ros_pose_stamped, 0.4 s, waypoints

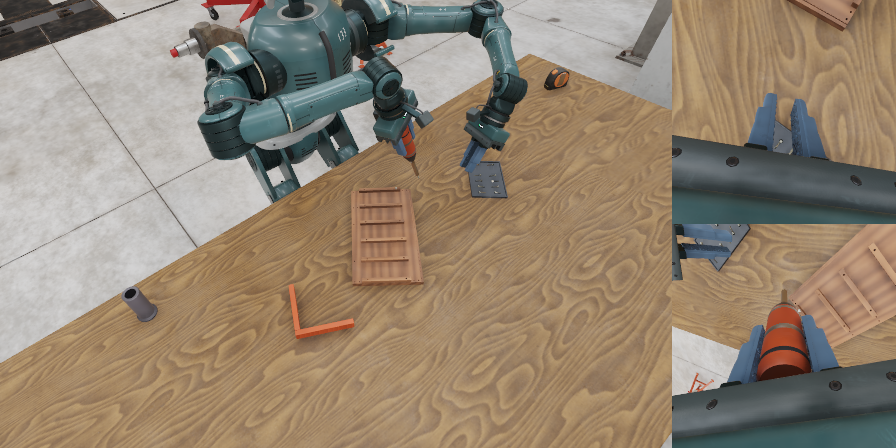R 408 10 244, 1 37 -93, 33 -88 -35, 36. L 467 190 104, -1 -49 -87, -92 34 -18, 17. Base. Camera 920 -545 851, -54 36 -76, 62 78 -7
right_pose: {position: {x: 0.4078, y: 0.0099, z: 0.2441}, orientation: {x: -0.968, y: -0.163, z: -0.035, w: 0.185}}
right_gripper: {position: 0.0365}
left_pose: {position: {x: 0.4673, y: 0.1902, z: 0.1041}, orientation: {x: 0.536, y: -0.806, z: 0.208, w: 0.143}}
left_gripper: {position: 0.0166}
base: {forward: 0.0000, left: 0.0000, turn_left: 0.000}

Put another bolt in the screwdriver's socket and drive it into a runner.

right_pose: {position: {x: 0.3534, y: -0.0039, z: 0.2332}, orientation: {x: -0.993, y: 0.050, z: 0.003, w: 0.103}}
right_gripper: {position: 0.0000}
left_pose: {position: {x: 0.4871, y: 0.2281, z: 0.0817}, orientation: {x: 0.423, y: -0.901, z: 0.081, w: 0.042}}
base: {forward: 0.0001, left: 0.0001, turn_left: 0.000}
